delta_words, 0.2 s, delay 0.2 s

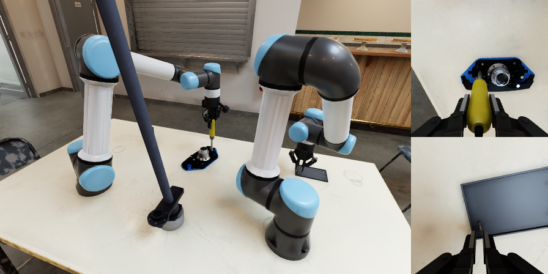R 469 637 865, 0 100 1, 86 1 -52, 10. L 39 481 1028, 2 100 1, -63 2 -77, 29. Camera 682, 0 48 88, 100 -1 0

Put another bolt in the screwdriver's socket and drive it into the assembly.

R right 0 L up 3 close 9
